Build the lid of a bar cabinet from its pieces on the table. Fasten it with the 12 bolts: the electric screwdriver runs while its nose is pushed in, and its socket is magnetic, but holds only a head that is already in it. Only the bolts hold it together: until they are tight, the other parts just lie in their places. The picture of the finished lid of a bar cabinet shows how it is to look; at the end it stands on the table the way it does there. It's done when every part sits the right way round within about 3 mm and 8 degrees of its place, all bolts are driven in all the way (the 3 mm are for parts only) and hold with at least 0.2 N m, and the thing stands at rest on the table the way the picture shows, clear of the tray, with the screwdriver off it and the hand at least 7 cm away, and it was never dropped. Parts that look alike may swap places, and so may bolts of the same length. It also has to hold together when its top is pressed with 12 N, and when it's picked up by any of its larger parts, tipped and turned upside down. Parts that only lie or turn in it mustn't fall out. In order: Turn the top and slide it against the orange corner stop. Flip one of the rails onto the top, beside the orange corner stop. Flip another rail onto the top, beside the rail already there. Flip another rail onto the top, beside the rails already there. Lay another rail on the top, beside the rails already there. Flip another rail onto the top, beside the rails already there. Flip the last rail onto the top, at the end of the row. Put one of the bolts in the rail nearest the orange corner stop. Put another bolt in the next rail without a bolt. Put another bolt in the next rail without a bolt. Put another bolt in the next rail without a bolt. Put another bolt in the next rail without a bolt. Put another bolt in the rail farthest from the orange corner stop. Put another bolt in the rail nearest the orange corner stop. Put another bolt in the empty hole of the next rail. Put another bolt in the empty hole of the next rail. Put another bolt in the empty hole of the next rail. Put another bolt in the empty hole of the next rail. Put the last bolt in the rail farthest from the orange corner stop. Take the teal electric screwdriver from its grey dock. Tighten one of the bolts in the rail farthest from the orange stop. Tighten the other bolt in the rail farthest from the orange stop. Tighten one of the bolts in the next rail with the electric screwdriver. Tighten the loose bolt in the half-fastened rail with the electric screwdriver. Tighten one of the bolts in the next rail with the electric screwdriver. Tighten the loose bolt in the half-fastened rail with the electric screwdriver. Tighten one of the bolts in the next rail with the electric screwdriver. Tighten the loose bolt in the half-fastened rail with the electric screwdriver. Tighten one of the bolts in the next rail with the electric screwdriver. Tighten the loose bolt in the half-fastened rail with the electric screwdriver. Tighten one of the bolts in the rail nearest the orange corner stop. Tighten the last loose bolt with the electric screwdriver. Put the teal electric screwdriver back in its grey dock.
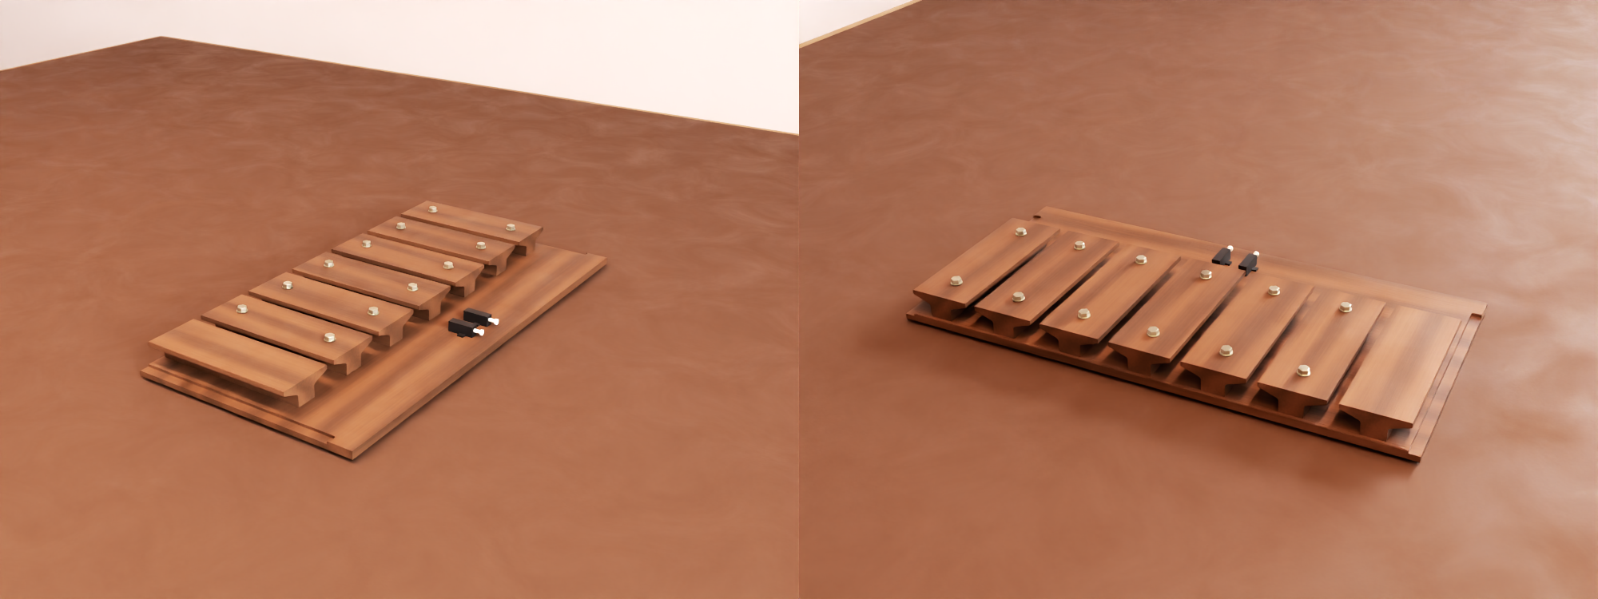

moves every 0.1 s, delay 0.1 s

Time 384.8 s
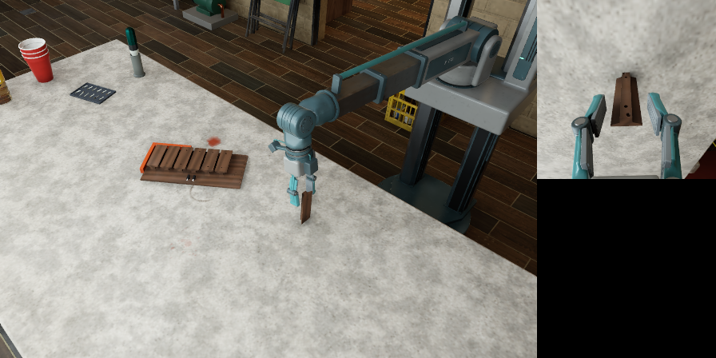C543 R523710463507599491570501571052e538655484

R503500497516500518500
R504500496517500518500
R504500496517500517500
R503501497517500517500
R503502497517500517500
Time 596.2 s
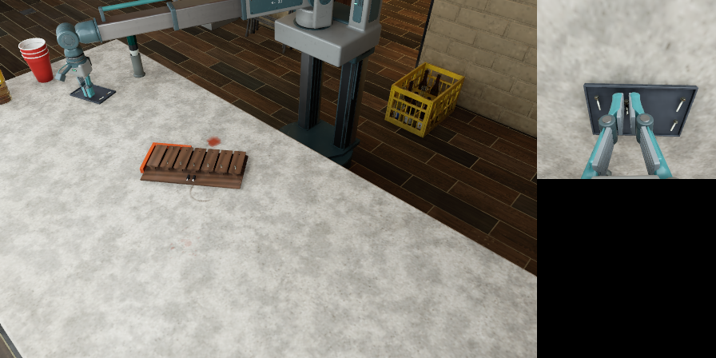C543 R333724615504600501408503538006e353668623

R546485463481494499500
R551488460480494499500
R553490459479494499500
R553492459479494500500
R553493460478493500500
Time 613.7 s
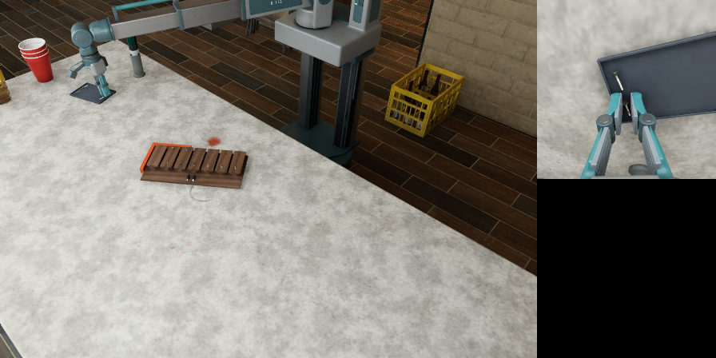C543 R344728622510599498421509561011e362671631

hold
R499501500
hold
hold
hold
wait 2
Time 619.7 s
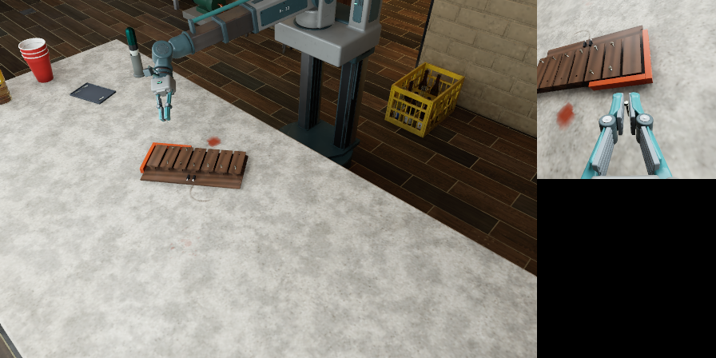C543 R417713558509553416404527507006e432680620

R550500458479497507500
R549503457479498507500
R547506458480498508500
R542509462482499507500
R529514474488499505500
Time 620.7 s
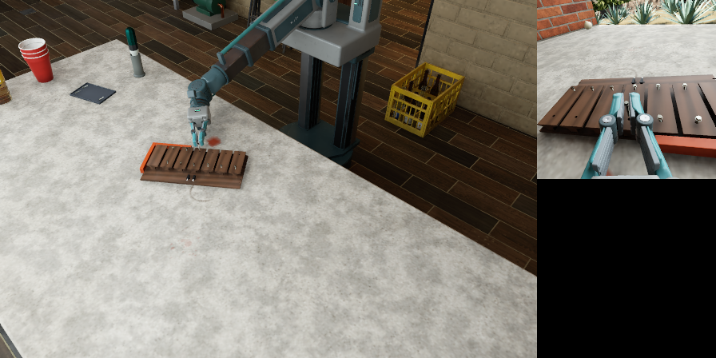C543 R446718533507515401401512495006e458703606

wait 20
R500501500500499500500
R500501500499499500500
R500502500499499499500
R500503500
R500503500
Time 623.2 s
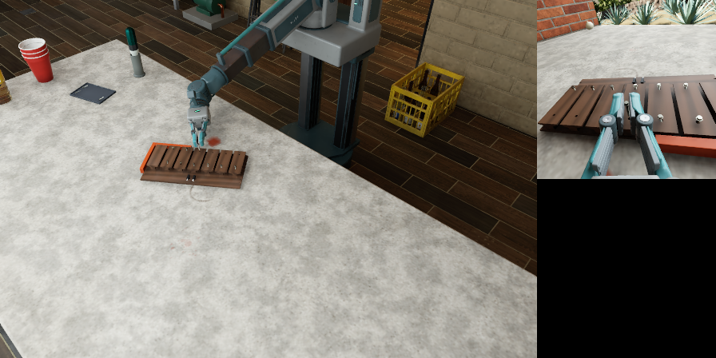C543 R446719533508515401401512493006e457703606

R500504500
R500503500
R500503500
R500503500
hold
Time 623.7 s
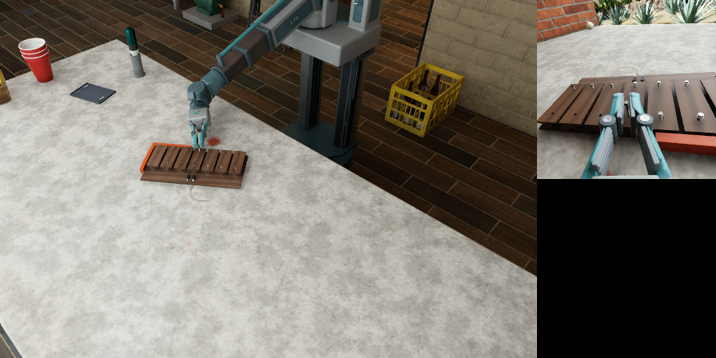C543 R446720533509515401401513493006e457704606

R500503500
R500504500
R500505500
R500505500
R500505500
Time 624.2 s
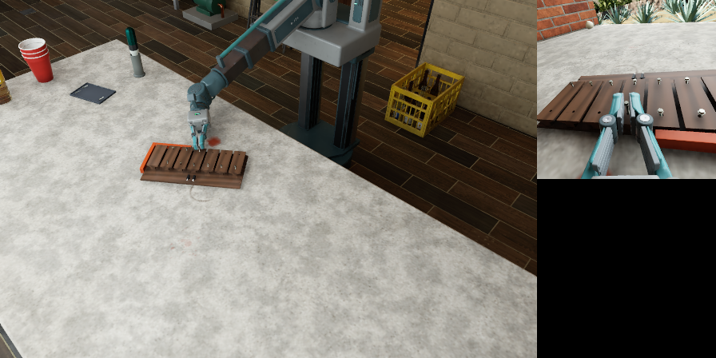C543 R446722533509515401401513493006e457706606

R500505500
R500504500
hold
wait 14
R500500500500500500515
R500500500500500500504
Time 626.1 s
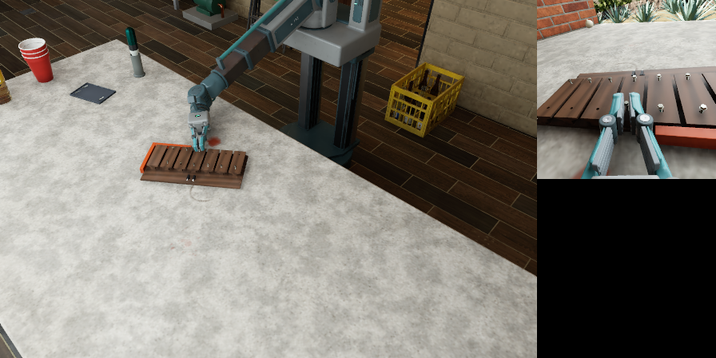C543 R446723533509515401401513493006e457707606

hold
hold
hold
hold
hold
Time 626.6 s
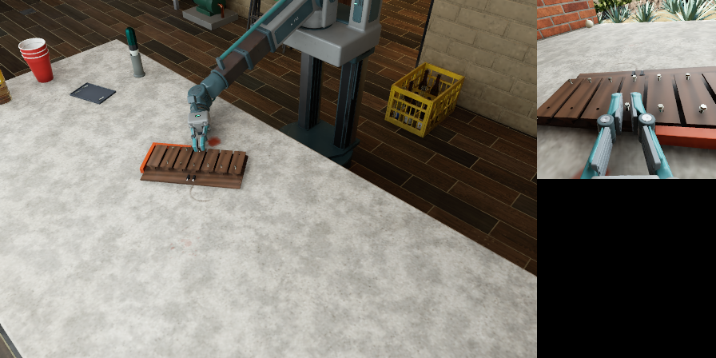C543 R446723533509515401401513493010e457707606

hold
hold
hold
hold
hold
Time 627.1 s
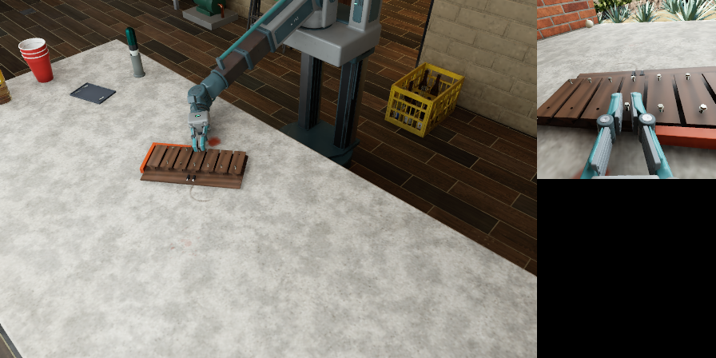C543 R446723533509515401401513493010e457707606

hold
hold
hold
hold
hold
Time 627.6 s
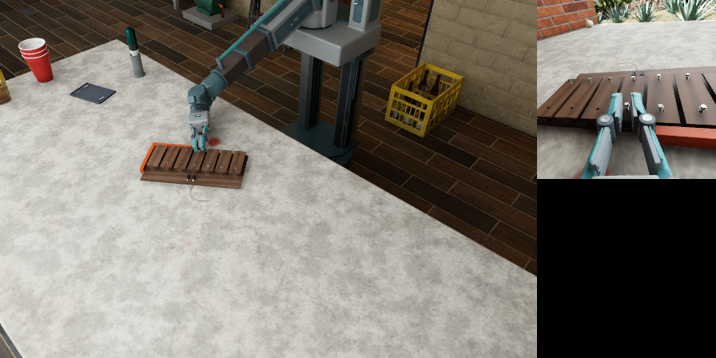C543 R446723533509515401401513493010e457707606

hold
hold
hold
hold
hold
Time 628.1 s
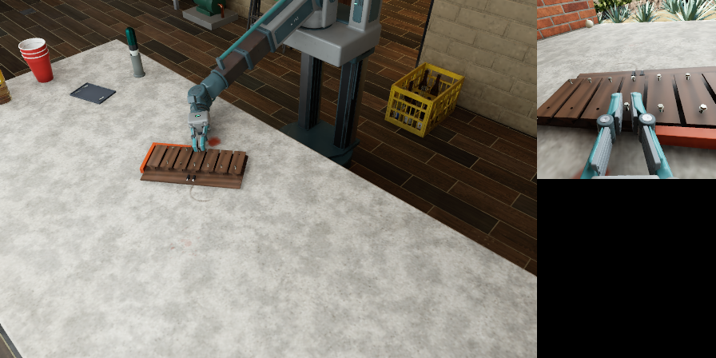C543 R446723533509515401401513493010e457707606

hold
hold
hold
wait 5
R500496500
R500491500
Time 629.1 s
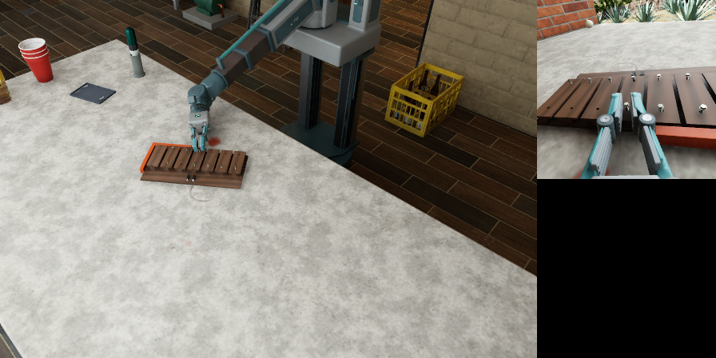C543 R446723533509515401401513493010e457707606

R494485505502500500500
R486482511505500500500
R472483522509500500500
R460486531514501500500
R450490539517501500500
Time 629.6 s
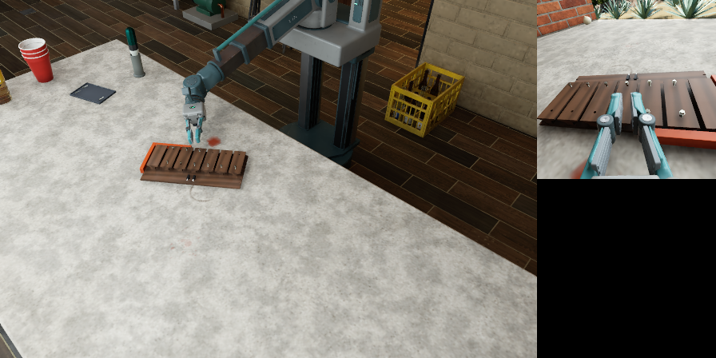C543 R440717538509521403401513494010e454700608

R445493543518501499500
R443496544519501499500
R443500544519502499500
R444501543519502500500
R445502542519502500500
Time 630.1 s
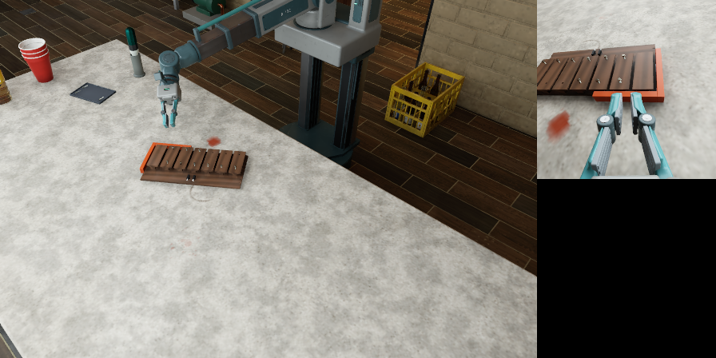C543 R417715555507546411401515499010e435686618

R445502543519502500500
R444500544519502500500
R445500545519502500500
R446500544519502500500
R446501544519503501500
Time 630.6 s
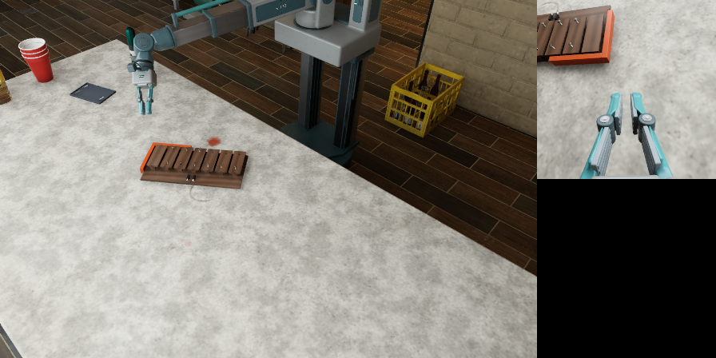C543 R394715574505568427401515506010e415676626

R444502544519503501500
R444502544520503501500
R444501544520502501500
R445500544519503501500
R445500544519503501500
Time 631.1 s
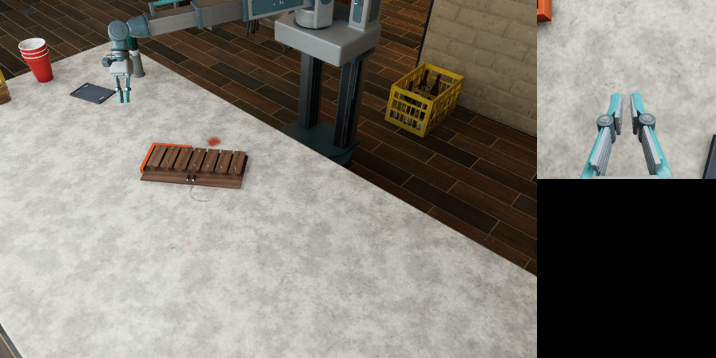C543 R371716592502585448402511514010e395668631

R445502544519503501500
R445503545519503501500
R446505545519503501500
R445506544519503502500
R445506543519503502500
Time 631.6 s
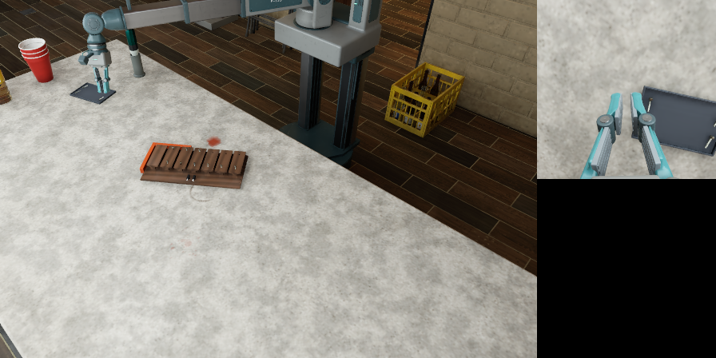C543 R348717611500596473402505520010e374663635

R445506543519503502500
R446508544519503502500
R448511543518503502500
R458514534515502502500
R471517522510502502500
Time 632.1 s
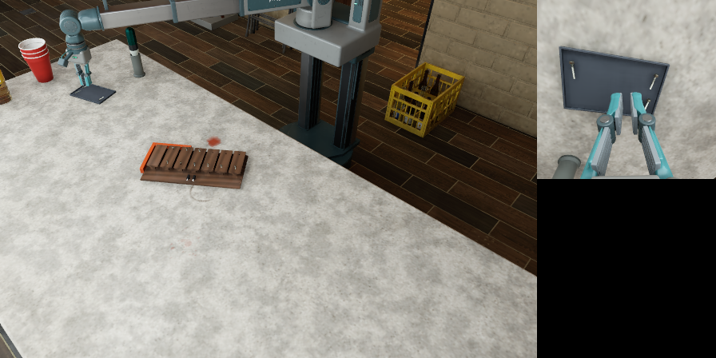C543 R325720629497600499403497524010e353663637

R485514511505501501500
hold
hold
hold
R500500500
hold
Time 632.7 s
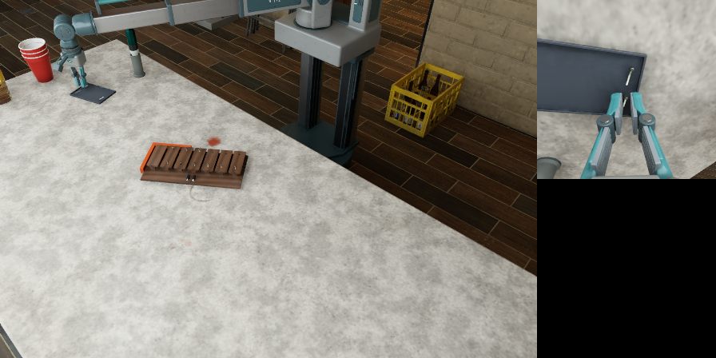C543 R320725633496600506403494525010e346668638

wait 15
R500501500500501500500
R500503499500503500500
R500506499
R500507499
R500507500501501500500
R500506500
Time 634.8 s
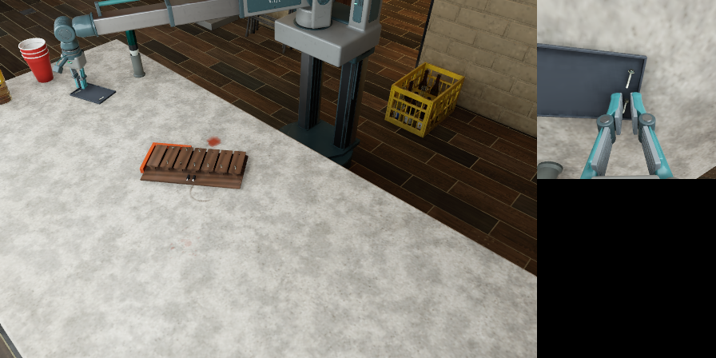C543 R320726633496600506404494528010e346669637

R500505499
hold
R501502499
R502502498
R504502498
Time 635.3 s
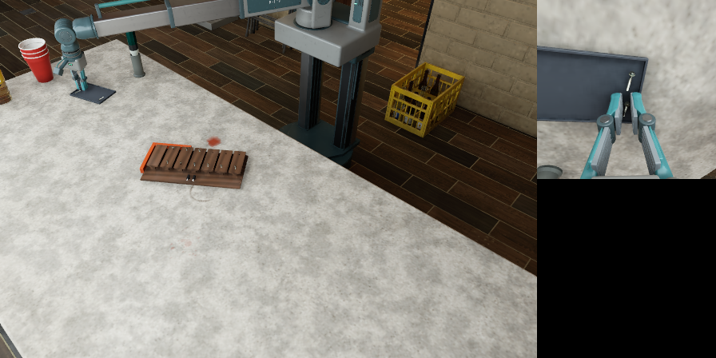C543 R320728633496600507404494528010e346671637

R504502497
R504502498
hold
hold
hold
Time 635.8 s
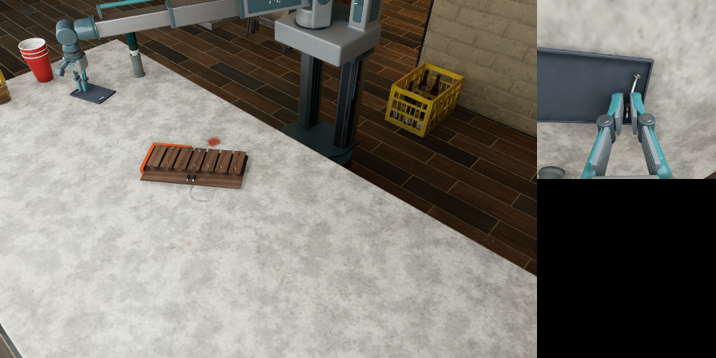C543 R321728632496600507404494528009e347671636

hold
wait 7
R500501500500500500490
hold
hold
hold
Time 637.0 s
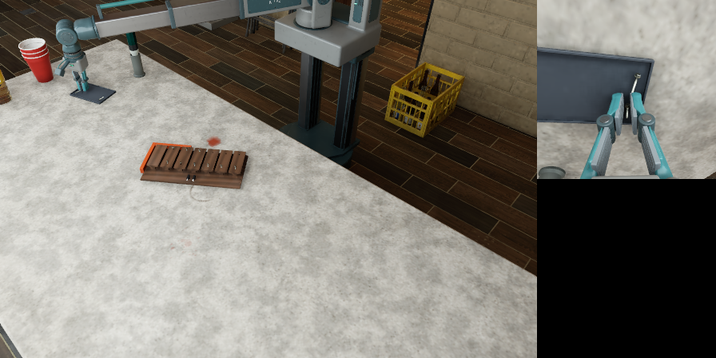C543 R321728632496600507404494528009e347671636

hold
hold
hold
hold
hold
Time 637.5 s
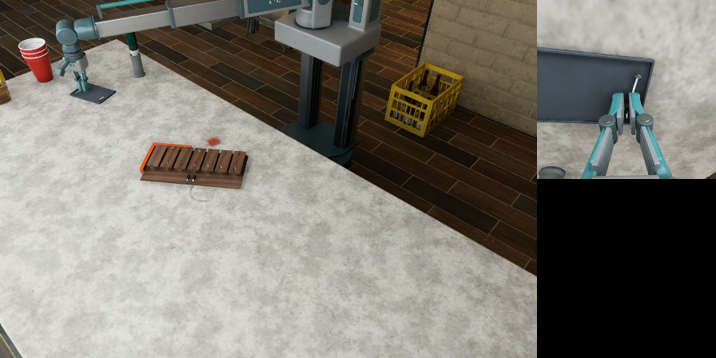C543 R321728632496600506404494528006e347671636

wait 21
R501497499499500500500
R502491498
R512486491496499500500
R527483480492497499500
R542484469488496498500
R552486462485495498500
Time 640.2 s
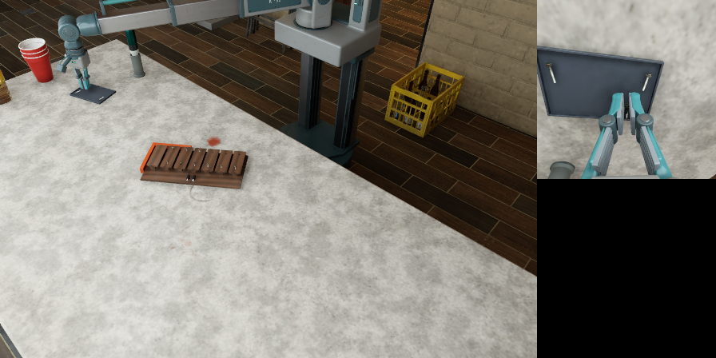C543 R326724628496600501404496527006e350668636

R556488459483494498500
R558489458482494498500
R558490457481494498500
R557491457481495499500
R556492456482494499500
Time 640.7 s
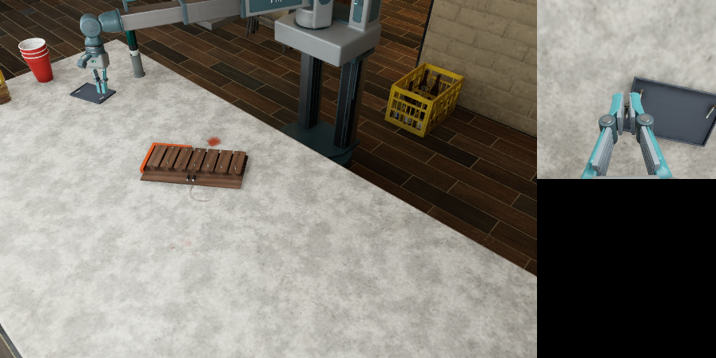C543 R350719611499597476402504519006e371664634

R556492456482494499500
R557493456482494499500
R558494457481495500500
R558495457481495500500
R558496456481495500500
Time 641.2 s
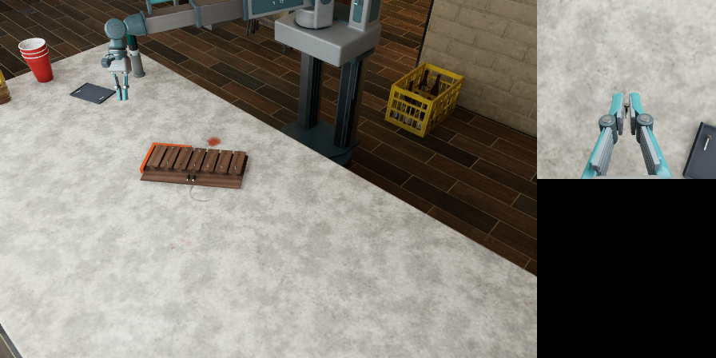C543 R374716593503588452401508509006e393665630

R558496455482495500500
R559496455482495500500
R558496456482496501500
R558496457481496501500
R557497458481496502500
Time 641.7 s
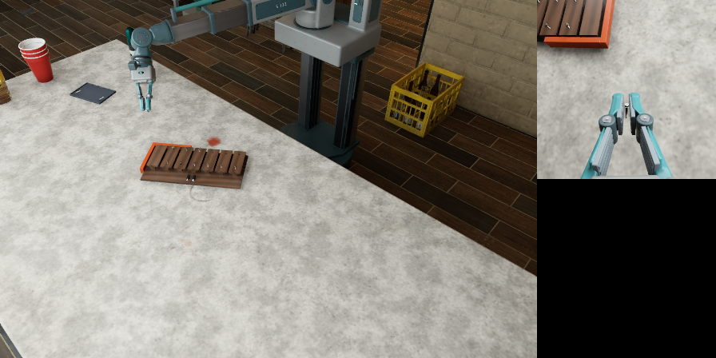C543 R398714574506572431400509500006e414671626

R558498458481496502500
R558498457481496502500
R558498457481496502500
R558499457481497502500
R557499458482497502500
